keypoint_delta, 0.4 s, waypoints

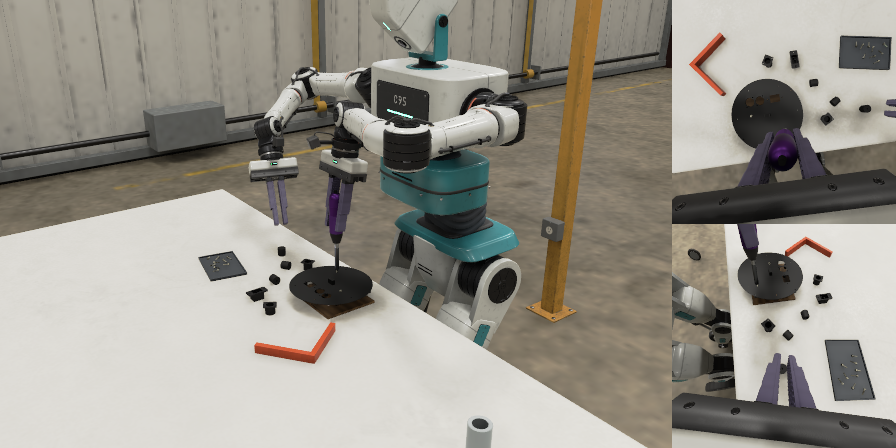R -160 649 1627, 14 84 -52, -97 1 -25, 12. L -11 585 1439, -15 98 -9, -56 0 83, 33. Base. Camera 751, -1 38 93, 100 2 0

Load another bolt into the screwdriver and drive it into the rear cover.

R500500500 L501504501505499490494500508 B500500500
